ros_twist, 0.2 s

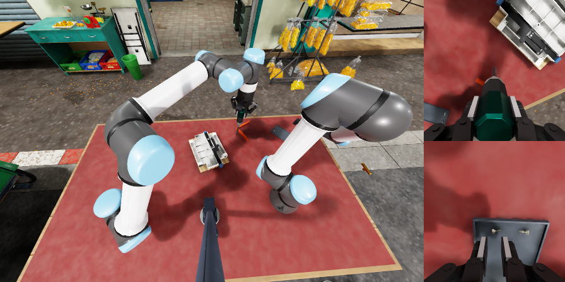R 485 -622 43, 13 10 -99, -66 76 -1, 17. L 441 -196 318, -2 0 -100, 50 87 -1, 33. Camera -89 -5 852, 56 -4 -83, -6 -100 0

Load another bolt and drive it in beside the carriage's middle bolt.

right_twist: {linear: {x: -0.010, y: -0.003, z: -0.025}, angular: {x: 0.00, y: 0.00, z: 0.00}}
right_gripper: {position: 0.017}
left_twist: {linear: {x: 0.000, y: 0.000, z: 0.000}, angular: {x: 0.00, y: 0.00, z: 0.00}}
left_gripper: {position: 0.000}
